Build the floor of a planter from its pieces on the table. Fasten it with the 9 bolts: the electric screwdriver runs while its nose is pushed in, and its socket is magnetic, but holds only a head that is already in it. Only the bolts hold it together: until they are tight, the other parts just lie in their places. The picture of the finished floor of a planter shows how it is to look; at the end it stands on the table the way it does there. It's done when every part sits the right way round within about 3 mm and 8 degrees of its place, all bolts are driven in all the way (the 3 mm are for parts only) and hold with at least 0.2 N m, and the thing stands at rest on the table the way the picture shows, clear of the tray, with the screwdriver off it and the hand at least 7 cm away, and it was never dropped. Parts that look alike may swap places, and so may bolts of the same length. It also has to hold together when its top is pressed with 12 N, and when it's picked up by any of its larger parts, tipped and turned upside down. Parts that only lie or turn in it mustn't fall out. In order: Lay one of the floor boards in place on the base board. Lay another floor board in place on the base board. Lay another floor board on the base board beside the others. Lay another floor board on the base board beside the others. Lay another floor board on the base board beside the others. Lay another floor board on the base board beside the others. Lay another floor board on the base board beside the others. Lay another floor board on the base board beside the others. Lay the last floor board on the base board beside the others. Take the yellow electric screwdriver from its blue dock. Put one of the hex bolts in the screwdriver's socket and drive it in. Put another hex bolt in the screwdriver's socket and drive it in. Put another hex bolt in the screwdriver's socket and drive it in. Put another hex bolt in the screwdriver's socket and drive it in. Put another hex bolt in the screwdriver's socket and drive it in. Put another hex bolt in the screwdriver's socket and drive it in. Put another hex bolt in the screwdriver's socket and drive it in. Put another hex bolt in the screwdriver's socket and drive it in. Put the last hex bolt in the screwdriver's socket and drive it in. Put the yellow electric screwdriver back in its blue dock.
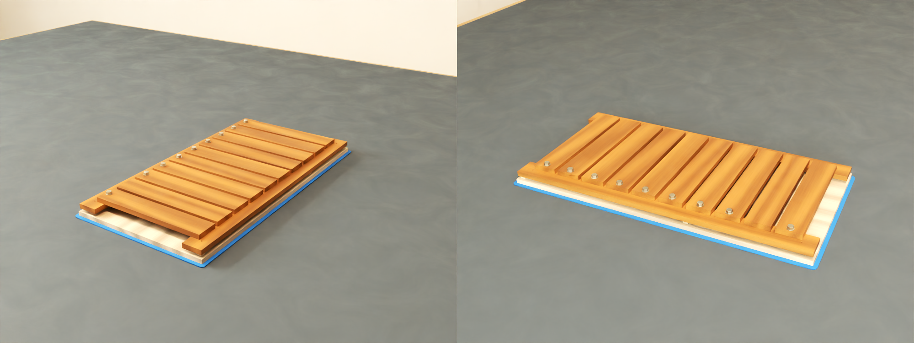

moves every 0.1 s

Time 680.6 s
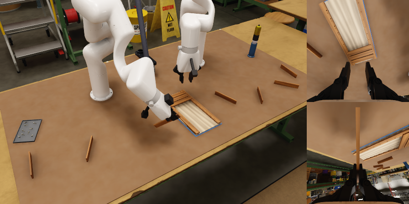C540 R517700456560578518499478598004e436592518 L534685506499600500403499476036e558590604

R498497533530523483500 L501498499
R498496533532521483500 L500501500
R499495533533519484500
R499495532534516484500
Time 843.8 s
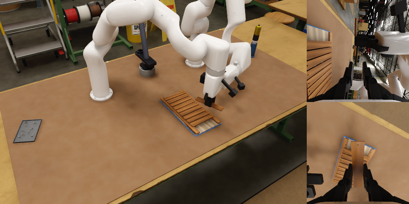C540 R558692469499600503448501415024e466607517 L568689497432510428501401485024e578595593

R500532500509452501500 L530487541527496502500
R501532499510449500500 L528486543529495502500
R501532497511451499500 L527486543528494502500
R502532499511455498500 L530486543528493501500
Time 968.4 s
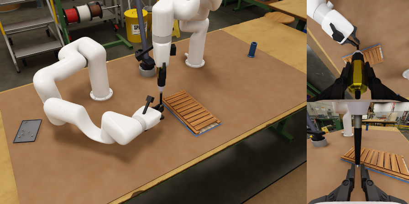C540 R502706476555518582583500444010e375677476 L503659478500600501482499598034e551606571

R500499499
R497500495
R494500490
R491500487
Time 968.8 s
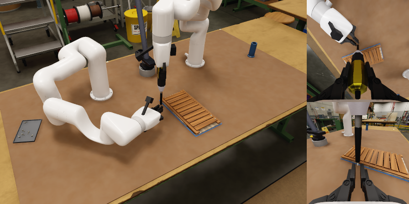C540 R500706474555518581583500444011e375677476 L503659478500600501482499598034e551606571

R491499487
R493500490
hold
hold
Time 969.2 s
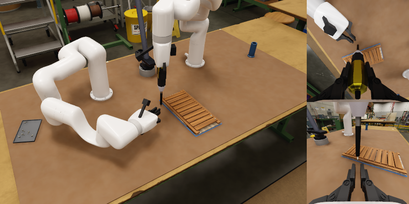C540 R498706470555518582583500444011e375677476 L503659478500600501482499598034e551606571

hold
hold
hold
hold
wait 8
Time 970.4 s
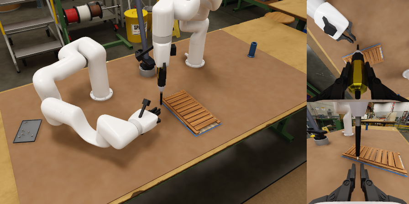C540 R498706470555518582583500444011e375677476 L503659478500600501482499598034e551606571

hold
hold
hold
hold
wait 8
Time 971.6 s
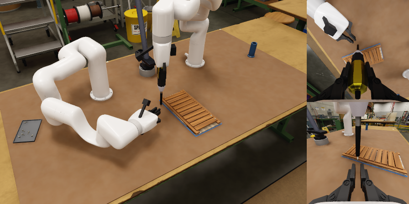C540 R498706470555518582583500444011e375677476 L503659478500600501482499598034e551606571

hold
hold
hold
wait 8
R496499495500500501500 L510500502
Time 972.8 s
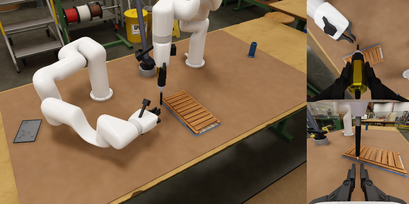C540 R498706470555518582583500444011e375677476 L503659478500600501482499598034e551606571

R487497487500500503500 L530502505500502500500
R475497487502503512497 L547504506500503500500
R463500498505506527500 L555506509500504500500
R456502511507510538500 L554508513500505500500
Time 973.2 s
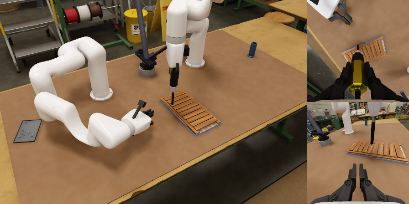C540 R488706467554526580579518441006e370668479 L519661480500600501486499599034e558600579

R456503518507514542500 L555505514500504500500
R454505520507519544500 L556505513500504499500
R455504521507522542500 L556507510500504499500
R453504519507526540500 L553508509501504500500
